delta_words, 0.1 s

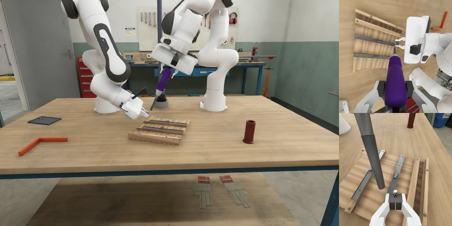R -114 321 894, 82 57 4, 4 0 -100, 2. L -11 131 923, -43 90 -3, -90 -43 -3, 34. Camera 1186, 0 33 94, 100 0 0

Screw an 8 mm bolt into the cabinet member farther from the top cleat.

R right 0 tipaway 0 close 1 L right 3 up 14 near 20 tipaway 0 close 33
